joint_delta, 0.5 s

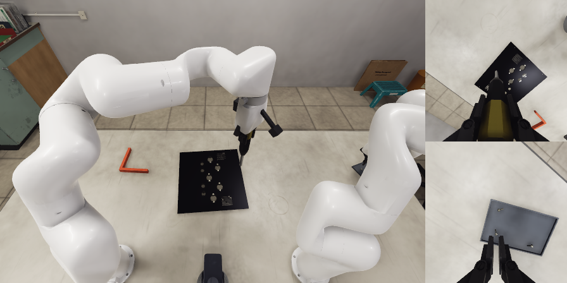R joints -15 22 -27 122 15 31 1, 450 -686 68, 8 -11 -99, -80 -60 0, 8. L joints 35 15 22 86 -5 79 102, 389 -112 308, 0 -1 -100, -71 71 -1, 33. Camera -82 0 806, 66 0 -75, 0 -100 0

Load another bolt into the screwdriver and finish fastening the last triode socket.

R464560535466538477457501 L500500500498500502500467
